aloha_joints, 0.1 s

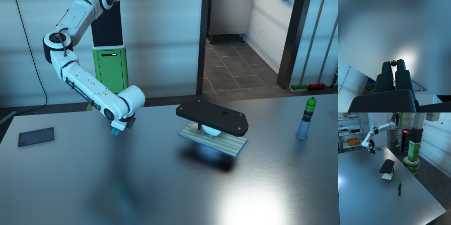R joints 27 76 -107 69 -92 101 156, 768 42 136, -43 -29 -85, 86 -41 -29, 8. Torso joints 497. Base. Camera 1736 107 844, -83 12 -55, 14 99 0
[0.476, 1.331, -1.860, 1.208, -1.604, 1.759, 2.724, 0.09, 0.497, 0.000, 0.000, 0.000]

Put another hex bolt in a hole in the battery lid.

[0.408, 1.328, -1.797, 1.194, -1.575, 1.712, 2.706, 0.07, 0.497, 0.000, 0.000, 0.000]
